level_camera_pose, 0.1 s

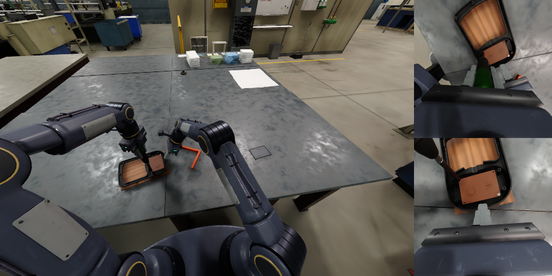R -231 643 471, -52 83 -22, -28 9 96, 0. L -297 502 388, 0 100 0, 15 0 99, 30. Base. Head -9 46. Camera 685, 0 72 69, 100 0 0
R442661368448583478472509596000 L426625347500600500515500599030 B500500500 E500500

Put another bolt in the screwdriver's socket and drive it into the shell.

R442662367449583478473509596000 L426626347500600500515500599000
